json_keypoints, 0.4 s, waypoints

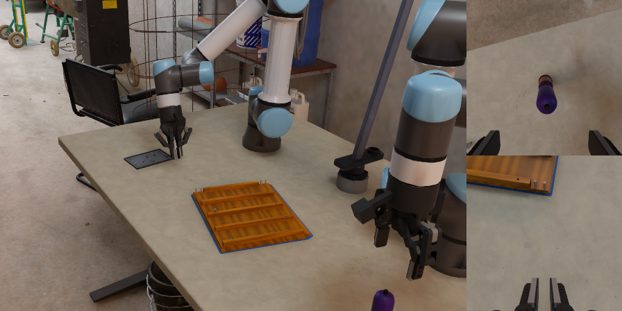R 459 -362 844, 4 36 -93, 100 -10 0, 12. L 543 581 1056, 1 0 -100, -26 -97 0, 85. Camera 1157 989 1547, -51 -75 -43, -83 55 4
{"right": {"points": [454.3, -405.2, 955.3, 443.1, -360.1, 843.5, 474.7, -363.1, 843.7]}, "left": {"points": [542.1, 580.9, 1176.4, 529.2, 529.8, 1056.4, 556.4, 631.7, 1056.4]}}

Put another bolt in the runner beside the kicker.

{"right": {"points": [449.7, -497.8, 961.0, 435.0, -477.6, 842.7, 465.1, -478.3, 842.6]}, "left": {"points": [542.6, 581.1, 1176.5, 529.1, 530.0, 1056.5, 556.3, 631.8, 1056.4]}}
